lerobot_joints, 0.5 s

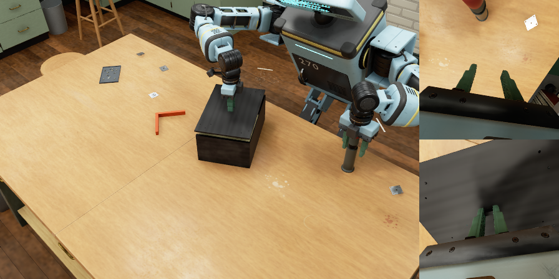R joints 134 36 -101 108 -80 85 132, 483 -148 169, 1 0 -100, -88 -48 -1, 17. L joints 113 68 -65 116 -84 107 -131, 437 350 218, 0 0 -100, 0 100 0, 50. Torso joints 365. Base. Camera 1458 784 1210, -50 -55 -67, -70 71 -6
{"right_j1.pos": 134.3, "right_j2.pos": 36.3, "right_j3.pos": -100.7, "right_j4.pos": 107.9, "right_j5.pos": -80.0, "right_j6.pos": 84.5, "right_j7.pos": 131.5, "right_grip.pos": 16, "left_j1.pos": 112.8, "left_j2.pos": 67.9, "left_j3.pos": -64.9, "left_j4.pos": 116.4, "left_j5.pos": -84.0, "left_j6.pos": 107.5, "left_j7.pos": -131.0, "left_grip.pos": 45, "t1.pos": 365.4, "forward.pos": 0.0, "left.pos": 0.0, "turn_left.pos": 0.0}

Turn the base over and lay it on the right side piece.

{"right_j1.pos": 133.2, "right_j2.pos": 36.1, "right_j3.pos": -101.1, "right_j4.pos": 107.7, "right_j5.pos": -80.7, "right_j6.pos": 83.8, "right_j7.pos": 132.1, "right_grip.pos": 0, "left_j1.pos": 112.8, "left_j2.pos": 67.9, "left_j3.pos": -64.9, "left_j4.pos": 116.4, "left_j5.pos": -84.0, "left_j6.pos": 107.4, "left_j7.pos": -131.0, "left_grip.pos": 45, "t1.pos": 365.5, "forward.pos": 0.0, "left.pos": -0.2, "turn_left.pos": 0.0}
